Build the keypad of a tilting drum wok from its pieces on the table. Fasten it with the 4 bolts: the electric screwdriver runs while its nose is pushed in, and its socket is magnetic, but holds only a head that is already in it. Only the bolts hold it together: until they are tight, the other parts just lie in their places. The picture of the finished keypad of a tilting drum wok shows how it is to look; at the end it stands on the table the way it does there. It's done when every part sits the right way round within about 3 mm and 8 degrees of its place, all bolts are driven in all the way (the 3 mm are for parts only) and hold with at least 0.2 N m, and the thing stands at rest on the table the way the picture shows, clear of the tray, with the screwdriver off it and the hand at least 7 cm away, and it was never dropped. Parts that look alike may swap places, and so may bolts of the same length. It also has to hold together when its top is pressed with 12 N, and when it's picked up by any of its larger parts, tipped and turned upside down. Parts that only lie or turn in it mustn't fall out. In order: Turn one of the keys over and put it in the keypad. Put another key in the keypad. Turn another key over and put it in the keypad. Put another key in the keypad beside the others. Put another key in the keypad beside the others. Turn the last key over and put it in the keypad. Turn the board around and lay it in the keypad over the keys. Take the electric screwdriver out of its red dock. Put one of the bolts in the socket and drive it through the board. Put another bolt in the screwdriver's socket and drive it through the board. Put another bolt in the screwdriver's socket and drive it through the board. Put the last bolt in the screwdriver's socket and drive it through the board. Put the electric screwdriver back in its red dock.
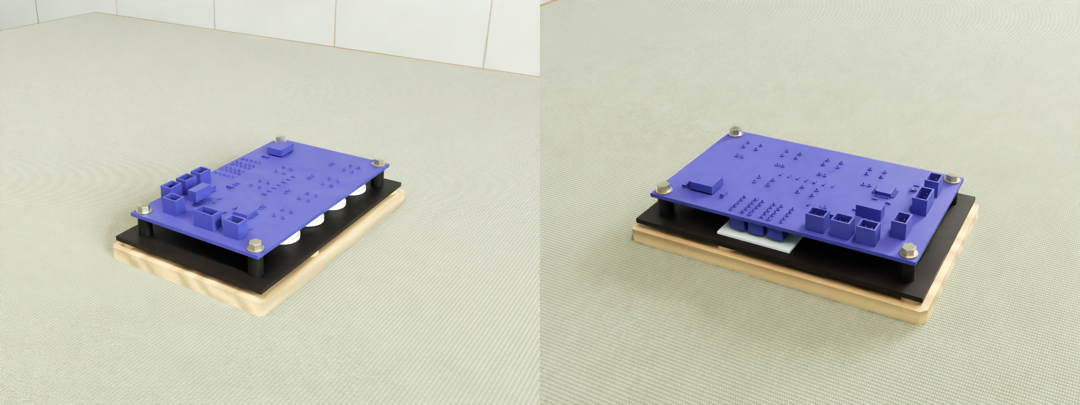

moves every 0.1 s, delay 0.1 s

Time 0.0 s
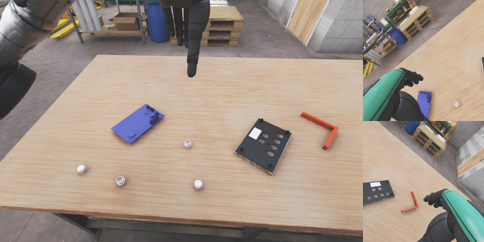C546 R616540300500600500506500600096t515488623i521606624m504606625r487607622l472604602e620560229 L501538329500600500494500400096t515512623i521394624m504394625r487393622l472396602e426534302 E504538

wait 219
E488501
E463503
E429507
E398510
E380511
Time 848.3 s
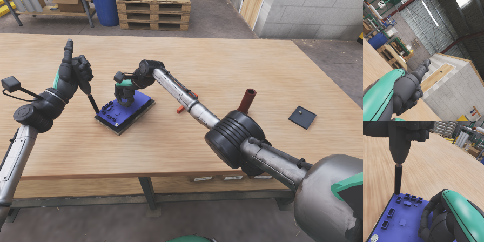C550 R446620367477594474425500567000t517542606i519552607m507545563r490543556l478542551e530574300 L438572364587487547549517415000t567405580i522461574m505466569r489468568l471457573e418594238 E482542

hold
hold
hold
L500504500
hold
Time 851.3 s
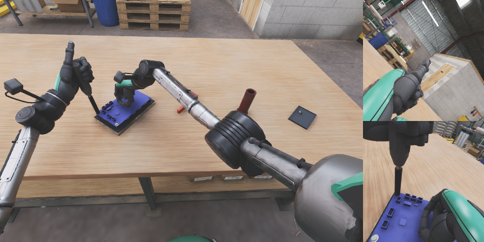C550 R446620367477594474425500567000t517542606i519552607m507545563r490543556l478542551e530574300 L438573364587487548549517415000t567405580i522460574m505466569r489468568l471457574e419595238 E482542

hold
hold
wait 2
Le564514515
hold
hold
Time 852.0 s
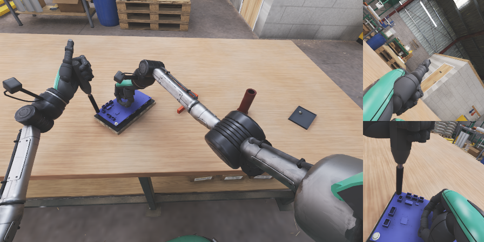C550 R446620367477594474425500567000t517542606i519552607m507545563r490543556l478542551e530574300 L438573364587486547549519415000t567405580i522461574m505466569r489468568l471457574e426596240 E482542

hold
hold
hold
hold
hold
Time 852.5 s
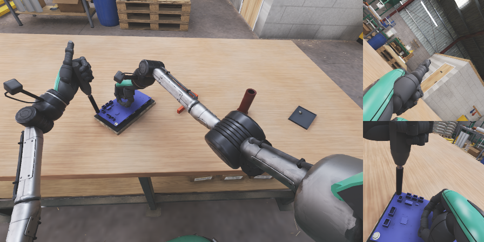C550 R446620367477594474425500567000t517542606i519552607m507545563r490543556l478542551e530574300 L438573364587487547549518415000t567406580i522461574m505466569r489468568l471457574e435598242 E482542

hold
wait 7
R500501500 L500503500e498501498
R500502501 L500501500e494500497
R499503502 L500499500
R498503502 L500498500e493500497
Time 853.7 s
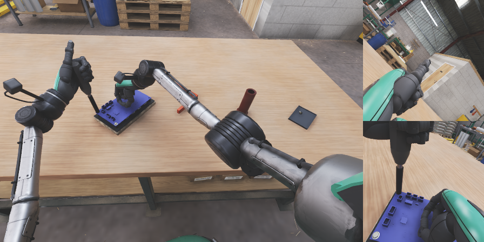C550 R446620367477594474425500567000t517542606i519552607m507545563r490543556l478542551e530574300 L438573364587487547549518415000t567406580i522461574m505466569r489468568l471457574e433598241 E482542

R498504502 L501498499500500499500e492500497
R499504501
R500503500
R501503499
hold
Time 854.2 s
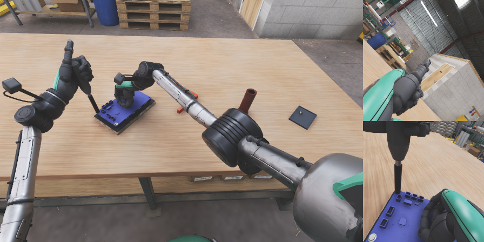C550 R446622368477594474425500567000t517542606i519552607m507545563r490543556l478542551e528573300 L438572363587487547549518415000t567406580i522461574m505466569r489468568l471457574e431597240 E482542

R501503499
hold
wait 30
L501498501e495499499
L501496500
L500495500e491499497
